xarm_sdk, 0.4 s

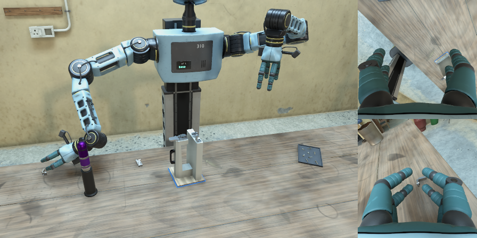R 352 -646 54, -13 -88 -45, -92 28 -28, 16, tips 19 -16 131, 19 16 131, -19 17 131, -19 -17 131. L 446 208 363, 0 0 -100, 77 -64 0, 112, tips 19 66 131, 19 -66 131, -19 -66 131, -19 66 131. Base. Camera 1327 -333 709, -87 19 -46, 22 98 0
right.set_servo_cartesian([352.0, -646.2, 53.7, -147.8, -57.9, -134.8])
right.set_gripper_position(126)
right.move_thumb(18.5, -16.3, 131.2)
right.move_index(18.6, 16.4, 130.9)
right.move_middle(-18.6, 17.0, 130.8)
right.move_ring(-18.6, -16.8, 130.8)
left.set_servo_cartesian([446.1, 207.6, 362.7, 180.0, 0.1, 50.1])
left.set_gripper_position(850)
left.move_thumb(18.5, 66.1, 131.0)
left.move_index(18.6, -66.1, 131.0)
left.move_middle(-18.6, -66.1, 131.0)
left.move_ring(-18.6, 66.1, 131.0)
base.move(0.0, 0.0, 0.0)

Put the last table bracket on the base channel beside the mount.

right.set_servo_cartesian([340.8, -657.4, 54.6, -149.7, -28.8, -149.3])
right.move_thumb(18.5, -16.8, 131.5)
right.move_index(18.6, 16.1, 130.9)
right.move_middle(-18.6, 16.9, 130.8)
right.move_ring(-18.6, -16.7, 130.8)
left.set_servo_cartesian([446.4, 207.5, 362.6, 180.0, 0.1, 50.1])
base.move(0.0, 0.1, 0.0)
